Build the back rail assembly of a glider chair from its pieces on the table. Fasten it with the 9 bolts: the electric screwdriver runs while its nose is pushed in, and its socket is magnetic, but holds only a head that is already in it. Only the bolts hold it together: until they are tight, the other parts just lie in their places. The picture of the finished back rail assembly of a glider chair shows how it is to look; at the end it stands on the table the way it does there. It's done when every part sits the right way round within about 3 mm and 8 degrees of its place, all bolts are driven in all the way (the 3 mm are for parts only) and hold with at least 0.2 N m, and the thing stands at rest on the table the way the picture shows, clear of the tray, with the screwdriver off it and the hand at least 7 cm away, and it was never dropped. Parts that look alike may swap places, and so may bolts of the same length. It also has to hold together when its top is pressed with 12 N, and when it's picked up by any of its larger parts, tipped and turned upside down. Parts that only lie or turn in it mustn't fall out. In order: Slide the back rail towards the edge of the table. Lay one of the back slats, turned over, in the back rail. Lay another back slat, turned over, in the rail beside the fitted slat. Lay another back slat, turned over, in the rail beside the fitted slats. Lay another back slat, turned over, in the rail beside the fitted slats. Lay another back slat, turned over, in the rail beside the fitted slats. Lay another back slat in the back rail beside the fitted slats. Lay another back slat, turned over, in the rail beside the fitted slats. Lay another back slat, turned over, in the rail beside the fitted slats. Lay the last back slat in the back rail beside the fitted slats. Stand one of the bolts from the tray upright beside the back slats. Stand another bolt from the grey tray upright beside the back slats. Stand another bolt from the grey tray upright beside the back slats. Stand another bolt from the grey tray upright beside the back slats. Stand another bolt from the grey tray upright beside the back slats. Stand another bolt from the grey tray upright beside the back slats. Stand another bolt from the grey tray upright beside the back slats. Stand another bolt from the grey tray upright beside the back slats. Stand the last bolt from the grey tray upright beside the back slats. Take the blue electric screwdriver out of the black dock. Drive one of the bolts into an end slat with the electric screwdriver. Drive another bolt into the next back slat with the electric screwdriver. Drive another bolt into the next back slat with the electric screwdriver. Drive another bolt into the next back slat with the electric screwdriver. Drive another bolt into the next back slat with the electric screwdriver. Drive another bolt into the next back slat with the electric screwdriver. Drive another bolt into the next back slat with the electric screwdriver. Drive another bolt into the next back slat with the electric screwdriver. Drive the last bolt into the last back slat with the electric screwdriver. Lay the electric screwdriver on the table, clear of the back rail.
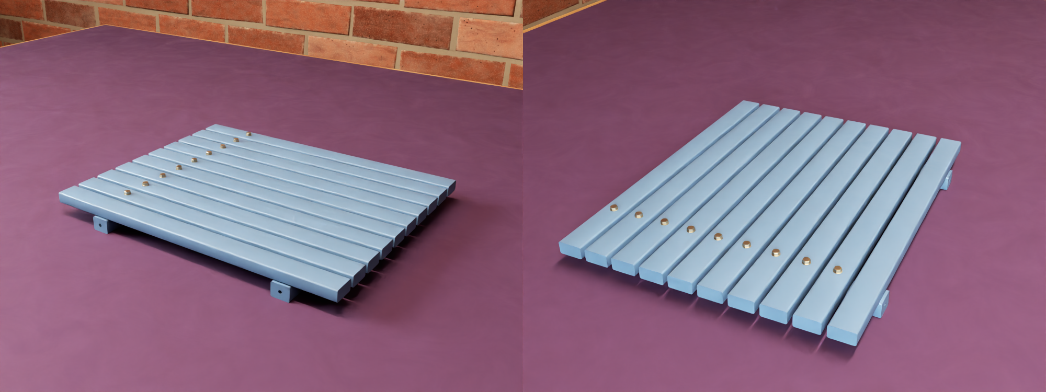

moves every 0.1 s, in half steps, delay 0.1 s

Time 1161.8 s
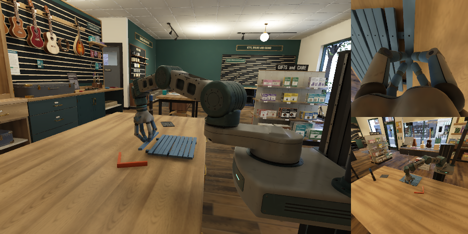C512 R466584498518598496445513583022t500479656i520500656m500520656r479500656e495499446

R521512502
R513512501
R508510499
R504506498
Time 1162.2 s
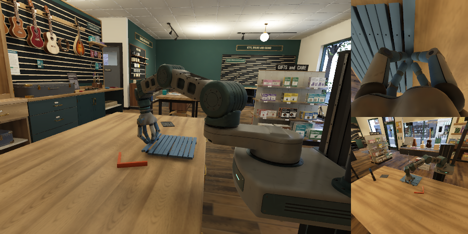C512 R469587498518598496445513583022t500479656i520500656m500520656r479500656e496498446

hold
hold
R500500500
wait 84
R500502500
R501506502
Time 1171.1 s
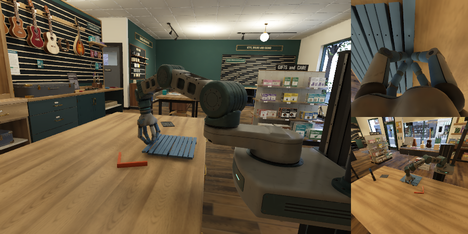C512 R469587498518598496445513583022t500479656i520500656m500520656r479500656e496499446

R503506501
hold
hold
R502502499500500500500
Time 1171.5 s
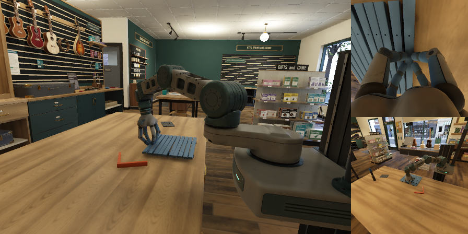C512 R469588498518598497445513583022t500479656i520500656m500520656r479500656e496499446

hold
R500500500
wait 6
Rt500509496i484500492m500483491r518500491
R500498500t500503498i492500495m500492495r509500495
Rt500495501i505500500m500504500r496500500
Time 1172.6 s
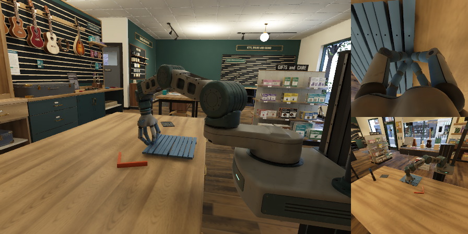C512 R469588498518598497445513583022t500479656i520500656m500520656r479500656e496499446

Rt500491502i510500502m500510502r490500501
Rt500490502i512500502m500512502r489500501
Rt500494501i508500501m500508501r493500501
Rt500498500
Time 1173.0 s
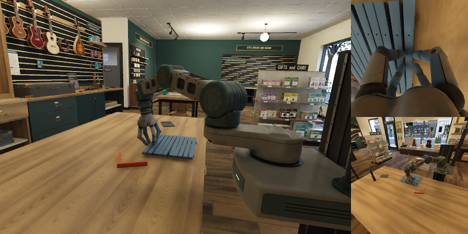C512 R469588498518598497445513583040t500470657i529500657m500529657r471500657e496499446

hold
hold
R500498500
R500494500
R499486498501500502500
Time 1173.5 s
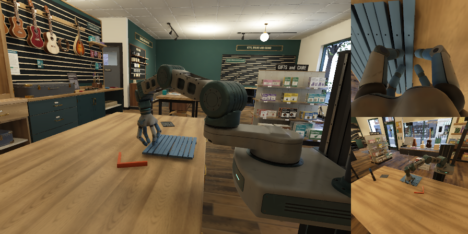C512 R469587498518598497445513583043t500469657i531500657m500531657r470500657e496498446

R500478496502500504500t500498500i502500500m500502500r498500500
R501466493501500508500t500493500i506500500m500507500r493500500
R500456491502500514500
R500450489504500518500
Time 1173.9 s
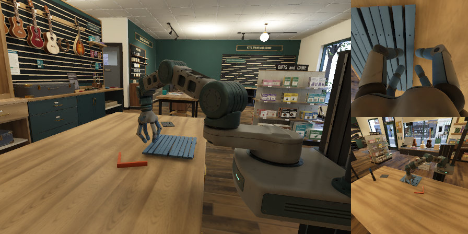C512 R469581497512599498444508583053t500464657i535500657m500536657r465500657e499492442

R500454485504500518500
R501464487502500514500
R501476493500500511500e519484483
R501488497501500506500
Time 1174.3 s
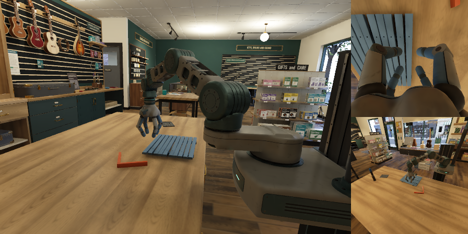C512 R469573494501600500444500583056t500462657i537500657m500538657r463500657e504484437

R499496498
hold
hold
hold
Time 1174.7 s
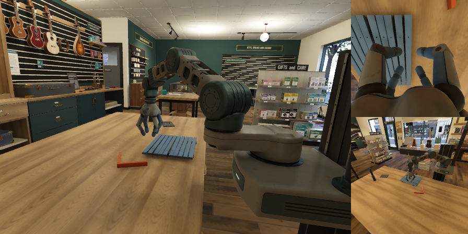C512 R469572494500600501444500583057t500462657i537500657m500538657r463500657e505484436

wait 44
R500498500
R500492500
R501482497
R503472492
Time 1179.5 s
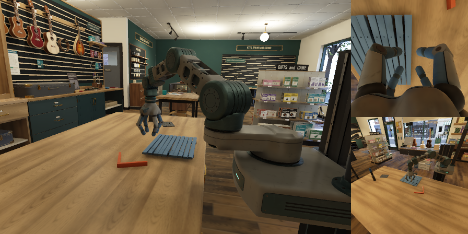C512 R469570494500600501444499583057t500462657i537500657m500538657r463500657e505483436

R505464478
R506464456
R509472432
R516484414
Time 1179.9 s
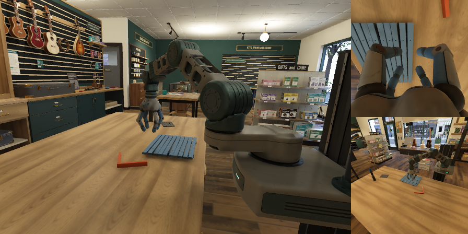C512 R470564485500600501444499583057t500462657i537500657m500538657r463500657e507476427

R520494402
R522498396
R523500394
R524500391
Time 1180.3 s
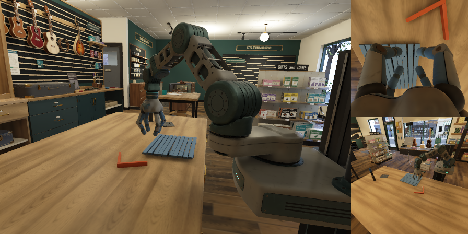C512 R475563463499600501444499583057t500462657i537500657m500538657r463500657e512466410

R524500391
R525500393
R525500393e531478423
R522498392
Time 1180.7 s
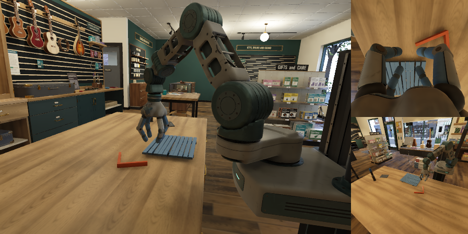C512 R480563440499600501444499583057t500462657i537500657m500538657r463500657e519459393

R521498390
R520498393
R520500393
R520500393
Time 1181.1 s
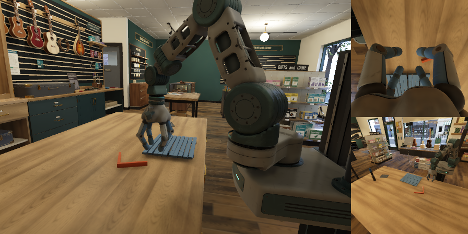C512 R484563417500600501444499583057t500462657i537500657m500538657r463500657e526455377

R520500393
R522498392
R522498392
R520500393
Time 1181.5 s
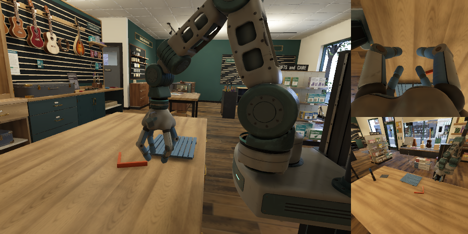C512 R489563394500600501444499583057t500462657i537500657m500538657r463500657e535451363

R518502398
R516500408
R513500426497498499500
R511500451
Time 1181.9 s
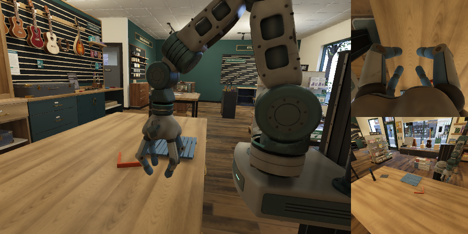C512 R492563374500600501444499583057t500462657i537500657m500538657r463500657e543450355

R508500473
R504500489500500500500
R499500498
hold
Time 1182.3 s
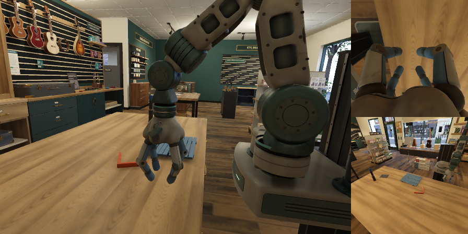C512 R493563370500600501443499582057t500462657i537500657m500538657r463500657e544450353

hold
hold
hold
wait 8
B499500498
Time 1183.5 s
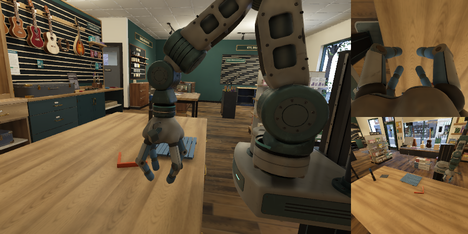C512 R493563370500600501443500582057t500462657i537500657m500538657r463500657e544450353

R500500504 B498500493
R500500511500502500500 B496500485
R499500518500506500500 B493500478
R499498522500506500500 B491500472
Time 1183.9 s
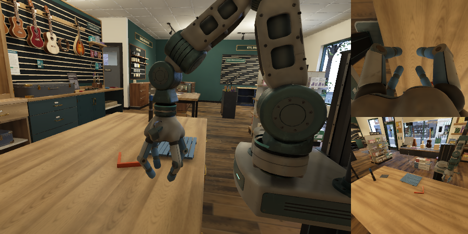C512 R495563378500600501450500587057t500462657i537500657m500538657r463500657e544450356

R500498522500506500500 B489500466
R498500522500506500500 B487500460
R500500521500506500500 B485501454
R502500520500506500500 B484501449
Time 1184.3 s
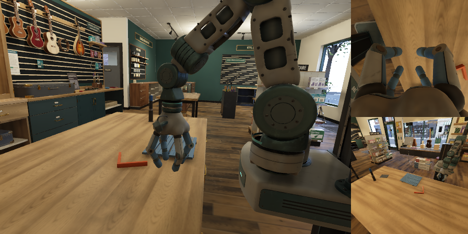C512 R500563391500600501463500593057t500462657i537500657m500538657r463500657e546450363

R503500519 B482501445
R502500516500504500500 B480501440
R504500515500506500500 B479501435
R506500516 B478501431
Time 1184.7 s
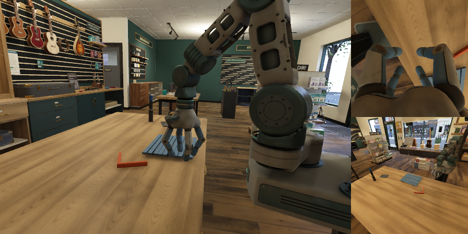C512 R513563410501600500485500599057t500462657i537500657m500538657r463500657e550450371

R507500516500504500500 B477502427
R508500512500504500500 B476502423
R505500509500504500500 B475502423
R503500507 B474502422
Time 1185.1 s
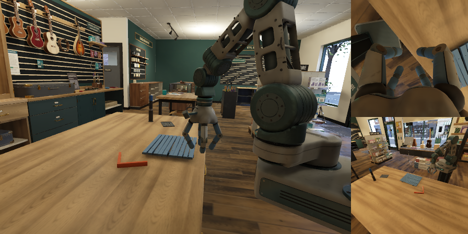C512 R534563427501600500511500599057t500462657i537500657m500538657r463500657e559450380

R504498505 B474502419
R504500505500502500500 B474502418
R503500504 B474502418
B474502418
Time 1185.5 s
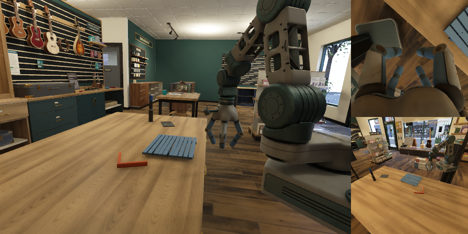C512 R559563438501600500537500593057t500462657i537500657m500538657r463500657e571450386

B474502419
B474502421
R496500497 B475502423
R494500497502498500500 B476502425
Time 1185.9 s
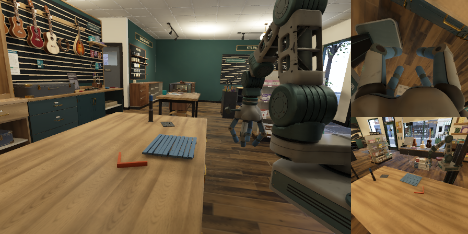C512 R584563441501600500559500581057t500462657i537500657m500538657r463500657e583450387

R494500498 B477502428
R492500496500498500500 B478502431
R490500497 B479502435
R488500497500496500500 B481502440
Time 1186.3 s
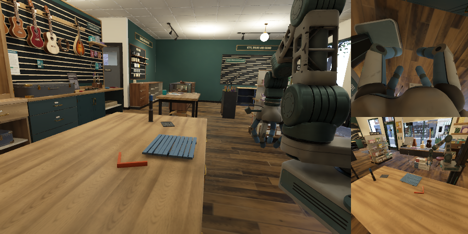C512 R605563438501600500574500567057t500462657i537500657m500538657r463500657e594450386

R485500496500494500500 B483502446
R483500495 B484502451
R483500496500496500500 B485501456
R482500497500494500500 B487501462
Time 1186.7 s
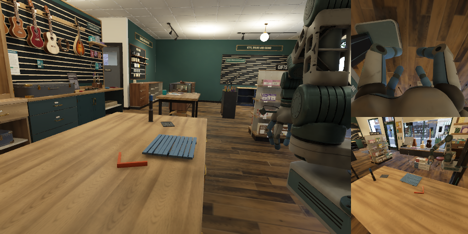C512 R618563433501600500582500557057t500462657i537500657m500538657r463500657e600450383

R482500497500494500500 B490501467
R482500498500496500500 B492501472
R482500498500496500500 B494501478
R480500499500494500500 B496501485
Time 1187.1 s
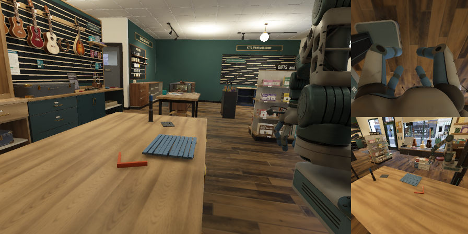C512 R621563430501600500584499554057t500462657i537500657m500538657r463500657e602450380

R478500499500494500500
R480500498500494500500 B502501497
R482500499500494500500 B507501499
R489500500 B514501498
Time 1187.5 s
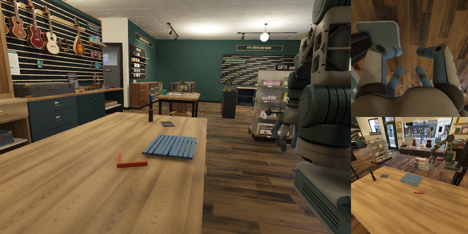C512 R618563430501600500582499557057t500462657i537500657m500538657r463500657e601449380

B521501496
R503500501 B527501493
R505502502 B533500492
R507502501500502500500 B540500492
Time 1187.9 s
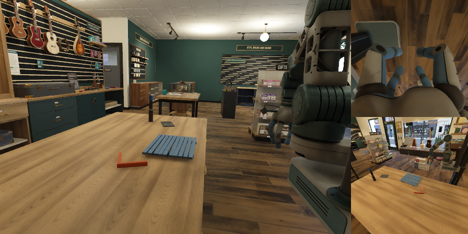C512 R618563442501600500582499558057t500462657i537500657m500538657r463500657e602449391

B546500493
B550500493
B555499493
B559499493
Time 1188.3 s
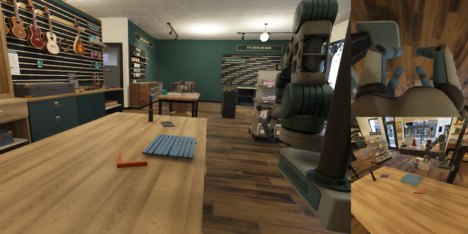C512 R623563463501600500582499557057t500462657i537500657m500538657r463500657e606449413

R501500502 B563499495
B566499496
B568498496
R500500500498498501500 B570498497
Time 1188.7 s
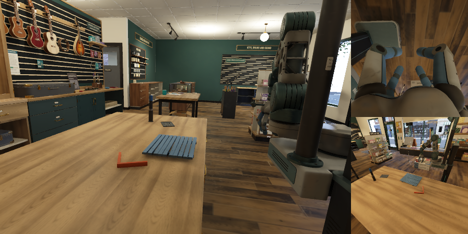C512 R628563492501600500583499556057t500462657i537500657m500538657r463500657e611449442

R497500499 B571498499
R496500500500498500500 B571499501
R495500498 B570499502
B569499502
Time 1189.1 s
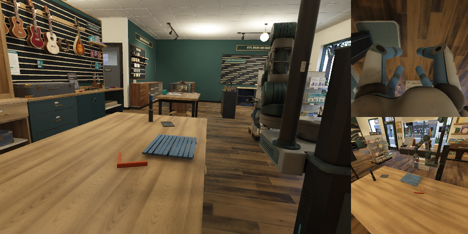C512 R633563523501600500582500557057t500462657i537500657m500538657r463500657e616449473

R498500501 B568499502
R498500501e496506495 B566499502
B562499502
B559499502
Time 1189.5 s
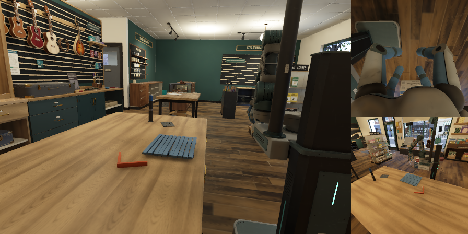C512 R637563552501600500582500557057t500462657i537500657m500538657r463500657e621450501

B555499503
R500500500 B550499503
B544499503
B538500502
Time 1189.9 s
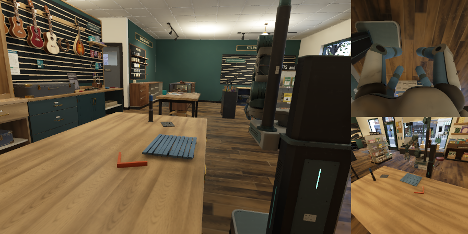C512 R641563574501600500582500557057t500462657i537500657m500538657r463500657e624450523

R500500500 B533500502
B527500501
B520499501
R502498499 B513499500
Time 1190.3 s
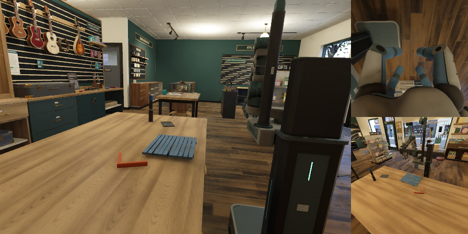C512 R643563587501600500582500558057t500462657i537500657m500538657r463500657e626450535

hold
B502499502
R497500497 B502499506
R491500499500498500500 B504500513
